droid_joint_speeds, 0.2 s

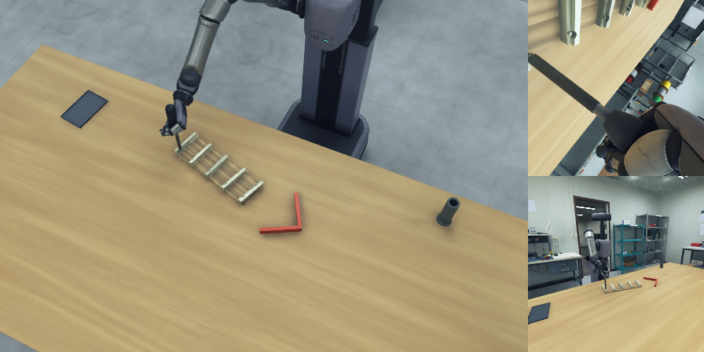R joints 130 20 -6 89 -40 33 -62, 674 -304 143, 77 -51 -38, 52 85 -8, 0, tips 12 40 100, 19 37 103, 4 31 98, -9 34 66. Torso joints 684. Base. Camera 1461 460 1552, -47 -24 -85, -44 90 -1

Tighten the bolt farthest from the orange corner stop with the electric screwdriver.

[-0.05, 0.38, 0.20, -0.23, -1.32, -0.02, 0.60, 1.00, 0.000, 0.000, 0.000, 0.000, 0.000, 0.000, 0.000, 0.000, 0.000, 0.000, 0.000, 0.000, 0.000, 0.000, 0.000, 0.00]
